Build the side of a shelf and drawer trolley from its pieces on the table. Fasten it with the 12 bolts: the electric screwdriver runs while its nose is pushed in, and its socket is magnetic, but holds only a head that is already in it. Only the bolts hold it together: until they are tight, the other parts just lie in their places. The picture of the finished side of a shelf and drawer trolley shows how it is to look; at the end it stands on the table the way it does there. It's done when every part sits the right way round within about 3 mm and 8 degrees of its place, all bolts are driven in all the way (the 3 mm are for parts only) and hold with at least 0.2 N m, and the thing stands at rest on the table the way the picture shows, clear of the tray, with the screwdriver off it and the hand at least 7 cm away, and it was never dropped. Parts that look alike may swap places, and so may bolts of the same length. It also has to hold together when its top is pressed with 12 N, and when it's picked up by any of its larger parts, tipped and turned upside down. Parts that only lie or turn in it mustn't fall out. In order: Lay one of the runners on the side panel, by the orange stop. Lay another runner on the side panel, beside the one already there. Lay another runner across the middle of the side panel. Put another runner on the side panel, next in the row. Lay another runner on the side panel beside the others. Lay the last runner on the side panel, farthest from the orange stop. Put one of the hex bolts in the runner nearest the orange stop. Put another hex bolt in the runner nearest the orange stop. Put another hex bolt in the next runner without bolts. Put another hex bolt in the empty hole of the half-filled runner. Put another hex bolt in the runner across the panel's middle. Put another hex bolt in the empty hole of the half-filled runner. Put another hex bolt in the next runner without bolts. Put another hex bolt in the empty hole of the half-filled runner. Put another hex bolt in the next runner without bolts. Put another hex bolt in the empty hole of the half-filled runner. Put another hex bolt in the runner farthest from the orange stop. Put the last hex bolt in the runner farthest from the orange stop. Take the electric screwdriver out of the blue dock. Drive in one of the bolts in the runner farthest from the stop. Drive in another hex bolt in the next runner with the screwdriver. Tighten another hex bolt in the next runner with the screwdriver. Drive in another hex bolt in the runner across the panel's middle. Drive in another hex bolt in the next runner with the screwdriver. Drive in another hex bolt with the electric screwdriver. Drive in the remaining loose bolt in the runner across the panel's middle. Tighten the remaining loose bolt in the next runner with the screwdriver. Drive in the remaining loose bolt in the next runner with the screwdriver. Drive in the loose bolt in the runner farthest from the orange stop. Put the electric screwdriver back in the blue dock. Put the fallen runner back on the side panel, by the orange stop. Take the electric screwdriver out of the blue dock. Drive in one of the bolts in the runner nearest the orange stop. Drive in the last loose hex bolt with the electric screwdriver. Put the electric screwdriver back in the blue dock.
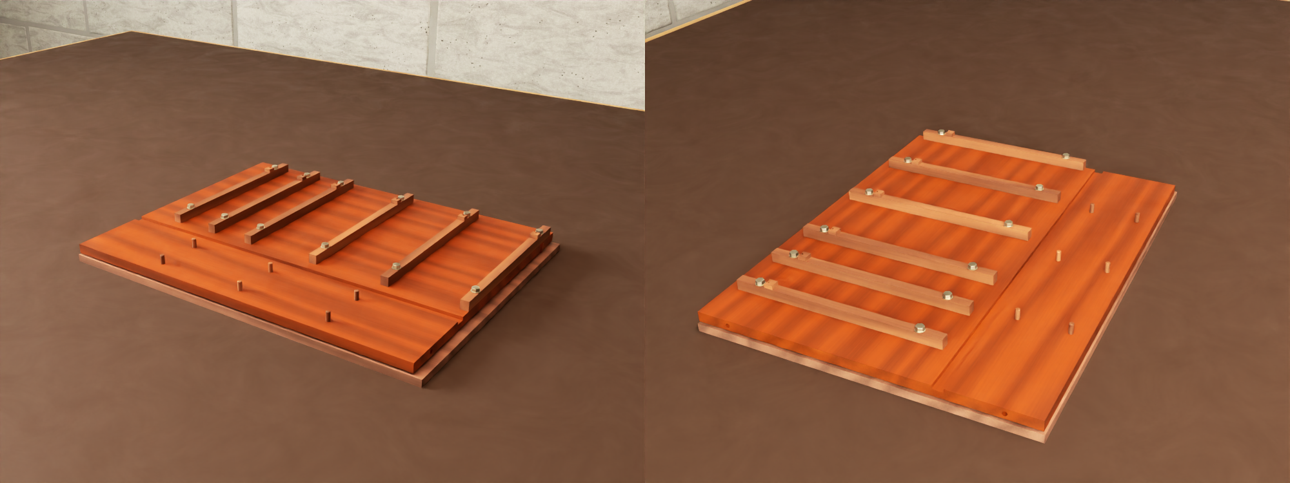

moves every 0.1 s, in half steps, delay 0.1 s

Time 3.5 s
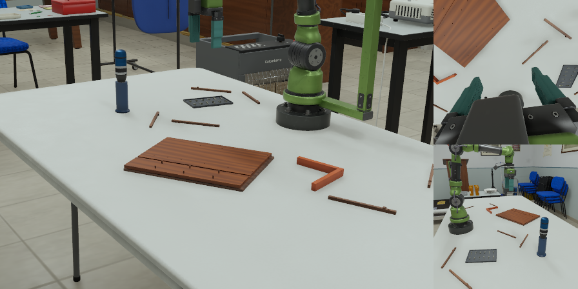C519 R494582684500600499443501582094e562519723

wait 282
R500500500500500500495
R500500485501506498500
R502500463501514498488
R502514440503522497500
R505532421504526495490
R512540410502526494500
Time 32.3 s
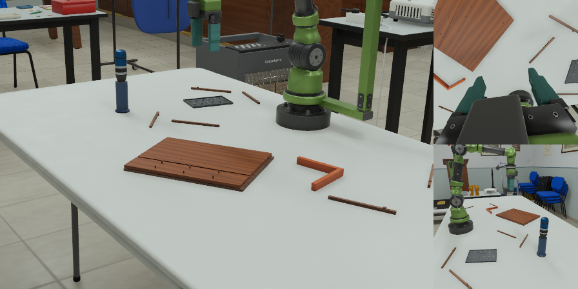C519 R494585672503600501455501590076e555520717

R517538409501526496493
R524536407501526496500
R530534407501524496494
R538532409501524496500
R545532411499524496495
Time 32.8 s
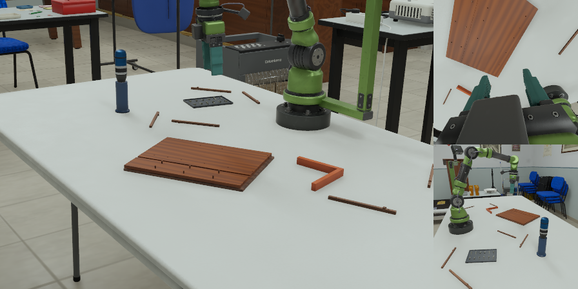C519 R502595647508600502478500598063e548526704

R551530414499522496500
R555528422499522496494
R559528423499522496500
R559528421499520496495
R561528421499520496500
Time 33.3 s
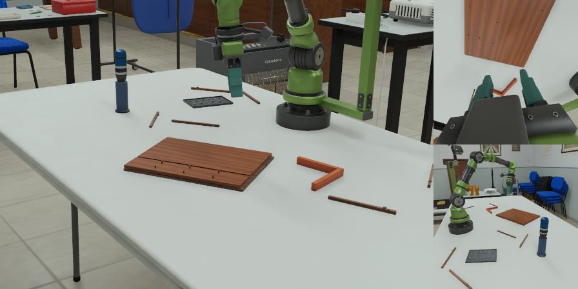C519 R517603625513599500498500600047e547531692

R562530424499520496500
R564530426499520496500
R565528429497520495500
R570526432497520495500
R576524434499520496500
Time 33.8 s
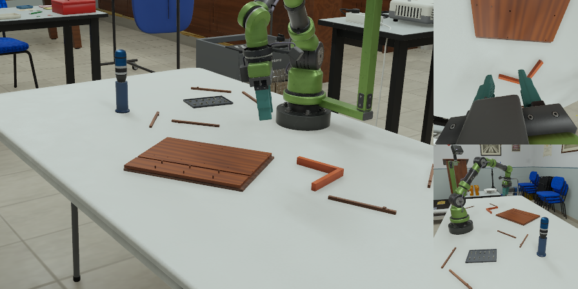C519 R533610607516599498516500599047e549538682

R578526434499518496500
R575532438497518497500
R576532442497518497500
R579526445497518495500
R583522448497518495500
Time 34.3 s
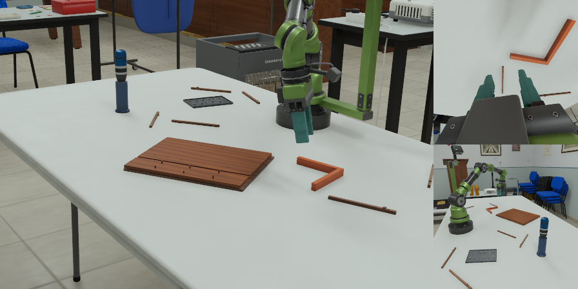C519 R554618590519598494533500594047e556546670

R584518451497518497500
R586520453499516498500
R584522452499516498500
R574520458497514497500
R560514465497510497500
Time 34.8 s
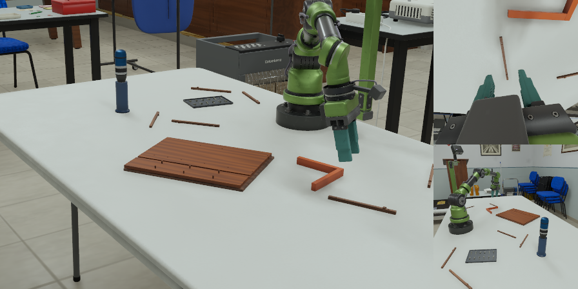C519 R579624576521597489548500588047e568559660

R535508477499506498500
R513504489
hold
R500500500
hold
hold
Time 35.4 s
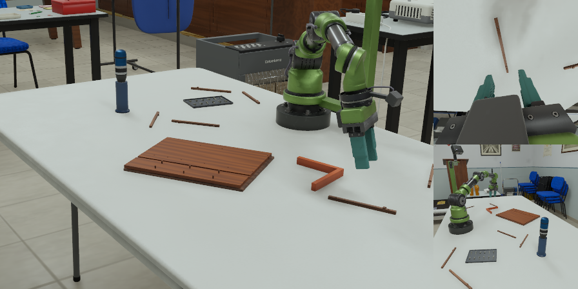C519 R584625573521597488551500586047e570563657

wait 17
R500506500500500500490
R502528501
R502554501500500500478
R500570500
R498576499500500500480
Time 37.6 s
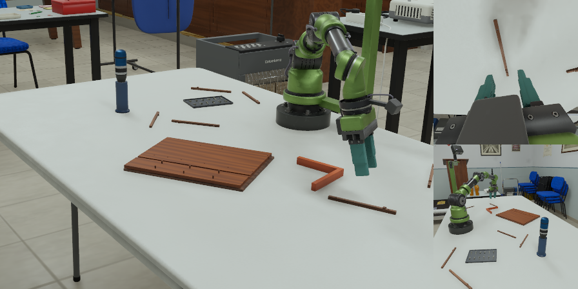C519 R584631573521597488551500586037e570564657

R499568496
R500556494
R499540496
R500526500
R500512500
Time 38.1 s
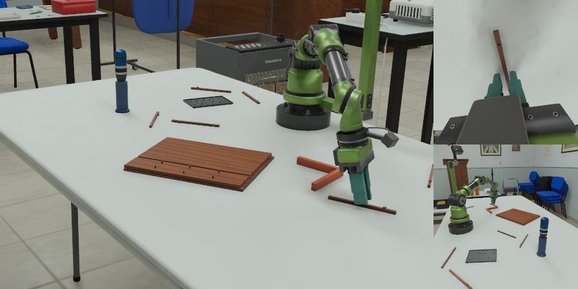C519 R584648572521597488551499586017e570572654

R500502500500500500503
hold
R500500500
hold
R500500500500500500496
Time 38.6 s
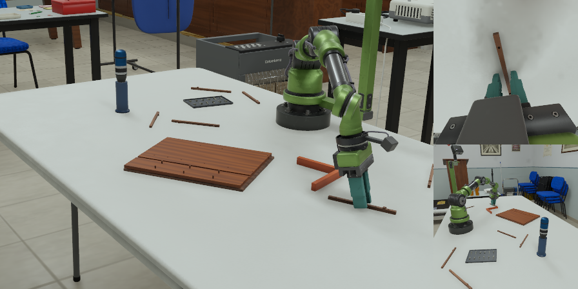C519 R584649572521597488551499586020e570572654

hold
hold
R500500500500500500506
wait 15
R500500500500500500484
hold
hold
hold
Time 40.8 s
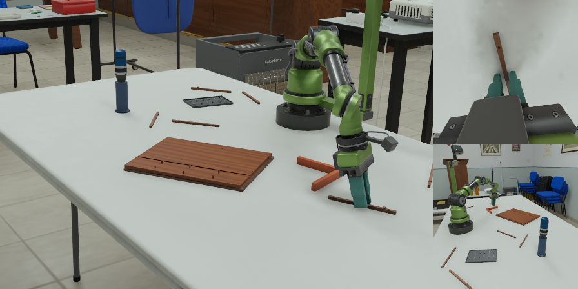C519 R584649572521597488551499586016e570572654

hold
hold
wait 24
R500496500
R492472506500496500500
R480444513500488500500
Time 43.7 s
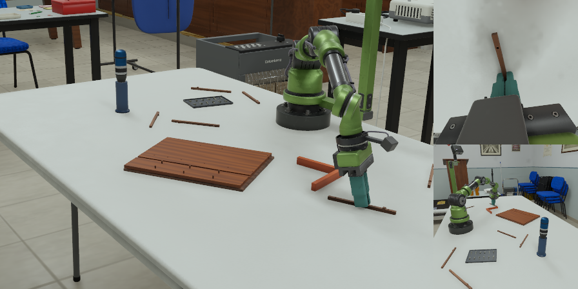C519 R584649572521597488551499586005e570572654

R460442524500476500500
R445462535500468500500
R442478538500464500500
R446488537500462500500
R449492536502462501500
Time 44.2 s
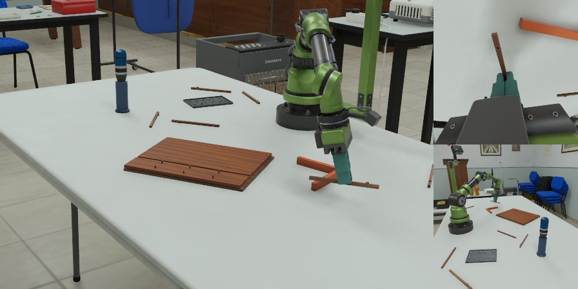C519 R571637580524597493526501597005e561560660

R451492534502462501500
R453494537500462500500
R451498541500462500500
R453498543500462500500
R455496544502462501500
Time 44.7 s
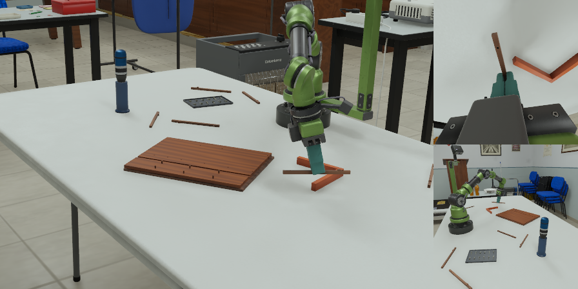C519 R559636589525597501494501600005e554557663

R457498544502462501500e470486519
R458498547500462500500
R458500548500462500500
R458500547500462500500
R461502545502464501500
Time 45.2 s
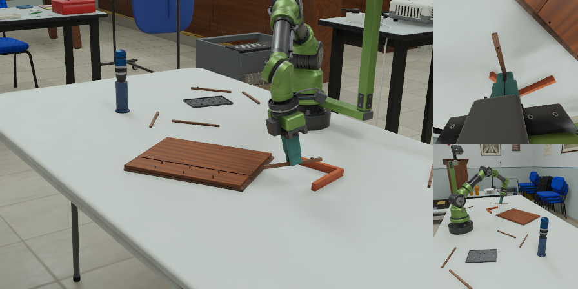C519 R547636602522597509459501591005e547552668

R463500546502464501500
R464500548502462501500
R465496551500462500500
R468496549500462500500
R470498550500462500500
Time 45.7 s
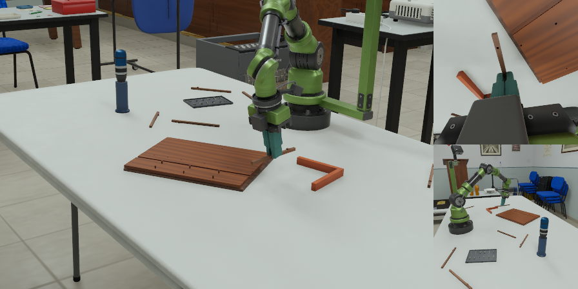C519 R536635616517597517427501569005e542546676

R472500550502464501500
R476500549502466501500
R480498542500470500500
R485498531500476500500
R491498516
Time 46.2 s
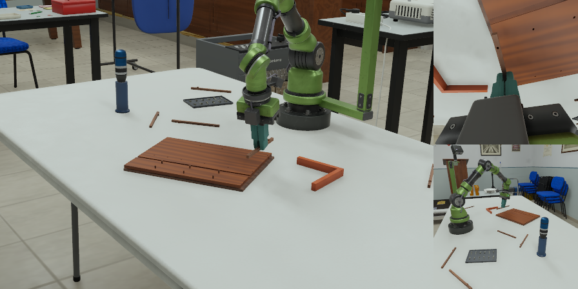C519 R530635628511597521410501544005e540541682

R496500505500496500500
hold
hold
hold
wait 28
R502506501
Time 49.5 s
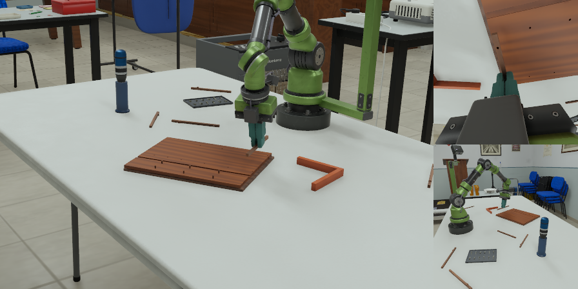C519 R529635630510597522408501539005e540540683

R506528500
R511546497
R511546497
R507536496
R505520497
